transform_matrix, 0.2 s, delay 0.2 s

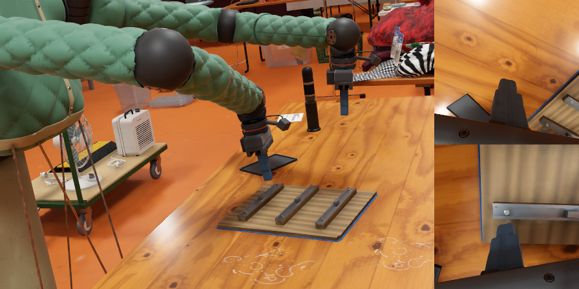R 616 227 50, 12 -2 -99, 11 -99 3, 0. L 791 417 165, -9 2 -100, 19 -98 -4, 0. Camera 1190 -1274 635, -41 87 -29, 91 38 -15
right matrix: 0.987 0.107 0.119 0.616 0.109 -0.994 -0.018 0.227 0.116 0.031 -0.993 0.050; gripper: 0.000
left matrix: 0.979 0.187 -0.086 0.791 0.189 -0.982 0.022 0.417 -0.081 -0.038 -0.996 0.165; gripper: 0.000

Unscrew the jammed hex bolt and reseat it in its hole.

right matrix: 0.981 -0.136 0.136 0.612 -0.134 -0.991 -0.024 0.228 0.138 0.005 -0.990 0.050
left matrix: 0.992 0.068 -0.102 0.837 0.071 -0.997 0.022 0.334 -0.101 -0.029 -0.994 0.141
